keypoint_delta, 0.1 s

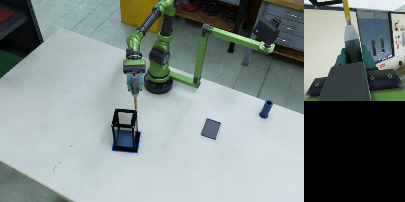R -60 969 901, 4 43 -90, 100 0 5, 37. Camera 1326, 1 76 65, 100 -1 0

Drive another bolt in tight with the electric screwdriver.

R500499500510501501490501500
